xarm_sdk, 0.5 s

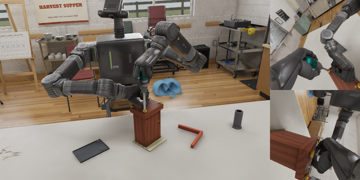R 475 86 202, 37 78 -50, -91 42 -1, 0, tips 17 37 106, 18 57 108, 6 44 74, -10 40 66, -21 39 59. L 530 57 339, 3 -4 -100, -50 86 -4, 28, tips 16 -27 124, 24 -69 125, 7 -70 125, -11 -42 56, -22 -42 51. Base. Camera 1331 -71 654, -91 10 -40, 13 99 -5
right.set_servo_cartesian([474.5, 86.1, 201.6, -179.2, 59.9, -114.1])
right.set_gripper_position(0)
right.move_thumb(17.5, 37.4, 106.3)
right.move_index(18.5, 57.0, 107.5)
right.move_middle(6.3, 43.6, 74.0)
right.move_ring(-9.9, 40.3, 66.2)
right.move_little(-21.0, 38.9, 59.5)
left.set_servo_cartesian([530.0, 57.0, 338.5, -177.5, 0.2, -150.0])
left.set_gripper_position(244)
left.move_thumb(15.9, -26.6, 124.2)
left.move_index(23.6, -68.5, 125.3)
left.move_middle(6.9, -69.8, 125.1)
left.move_ring(-10.5, -42.5, 56.2)
left.move_little(-21.8, -41.5, 51.0)
base.move(0.0, 0.0, 0.0)

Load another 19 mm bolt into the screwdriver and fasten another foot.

right.set_servo_cartesian([474.5, 86.1, 201.6, -179.2, 59.8, -114.0])
right.move_thumb(17.5, 37.7, 106.0)
right.move_index(18.5, 56.2, 107.3)
right.move_middle(6.2, 43.6, 73.5)
right.move_ring(-10.0, 40.4, 65.8)
right.move_little(-21.2, 39.4, 59.0)
left.set_servo_cartesian([529.9, 56.6, 343.1, -177.4, 0.2, -150.0])
left.set_gripper_position(107)
left.move_thumb(17.0, -40.6, 120.9)
left.move_index(22.5, -60.9, 123.5)
left.move_middle(7.2, -62.1, 122.2)
left.move_ring(-10.8, -42.7, 55.9)
left.move_little(-21.3, -41.2, 51.7)
base.move(0.0, -0.2, 0.0)
